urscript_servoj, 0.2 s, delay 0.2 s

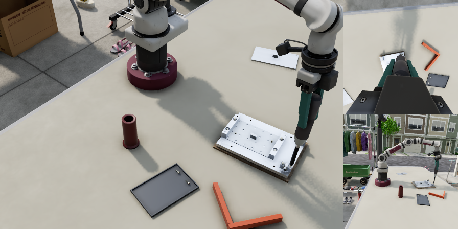R joints 9 51 46 -27 89 -25, 560 -92 210, 14 -3 -99, -17 -98 0, 33. Camera 716 -785 821, -45 57 -69, 77 63 1
servoj([0.1608, 0.8888, 0.8075, -0.4641, 1.5513, -0.4440])
rq_move(149)

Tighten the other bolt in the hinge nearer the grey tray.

servoj([0.1613, 0.8887, 0.8227, -0.4547, 1.5300, -0.4360])
rq_move(255)
